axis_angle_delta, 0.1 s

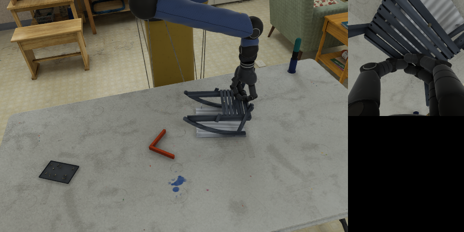R 705 181 133, 0 0 -100, -92 -39 0, 0, tips 0 -7 158, 15 5 159, -15 6 160. Base. Camera 1738 -322 1038, -74 12 -66, 22 97 -7

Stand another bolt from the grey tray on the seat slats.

thumb: 0.0 -0.2 0.0; index: 0.0 0.2 0.1; middle: 0.0 0.1 -0.1
base: 0.0 0.0 0.0
